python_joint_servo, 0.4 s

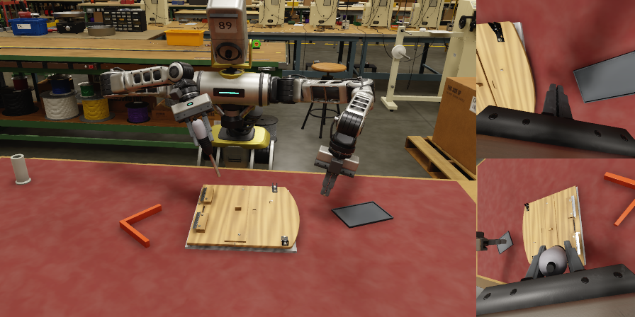R joints 103 30 -81 100 -92 73 -114, 497 -12 208, 41 39 -83, 19 -92 -34, 33. L joints 108 55 -111 75 -67 82 7, 513 345 78, 2 -21 -98, 16 96 -20, 2. Torso joints 252. Base. Camera 1506 226 628, -90 -12 -42, -14 99 0
right.servo_j([1.803, 0.520, -1.410, 1.738, -1.608, 1.279, -1.982])
right.gripper.move(0.033)
left.servo_j([1.877, 0.964, -1.930, 1.303, -1.177, 1.437, 0.119])
left.gripper.move(0.002)
torso.move(0.252)
base.move(0.000, 0.000, 0.000)

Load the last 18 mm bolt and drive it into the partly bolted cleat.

right.servo_j([1.764, 0.645, -1.355, 1.903, -1.624, 1.200, -1.593])
right.gripper.move(0.023)
left.servo_j([1.737, 1.015, -1.751, 1.523, -1.016, 1.264, -0.330])
left.gripper.move(0.000)
